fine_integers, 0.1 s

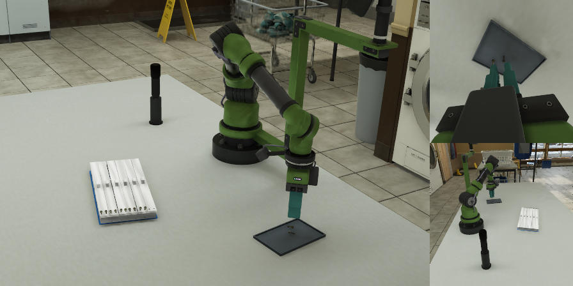R 136 456 824, 0 0 -100, 64 77 0, 13. Camera 950 1445 1538, -47 -79 -40, -87 50 3
13558,45582,82384,10677,29496,-9,1292

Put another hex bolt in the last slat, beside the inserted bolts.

13556,45578,82284,10665,29492,37,1292
